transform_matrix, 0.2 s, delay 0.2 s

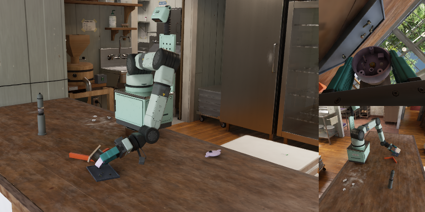R 457 295 54, 92 -20 -34, 37 73 57, 68. Camera 1214 1442 597, -66 -71 -23, -74 68 1
matrix: -0.137 0.371 0.918 0.457 0.655 0.729 -0.197 0.295 -0.743 0.575 -0.343 0.054; gripper: 0.068

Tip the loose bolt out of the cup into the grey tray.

matrix: -0.020 0.397 0.918 0.457 0.841 0.503 -0.199 0.294 -0.541 0.768 -0.344 0.057; gripper: 0.058
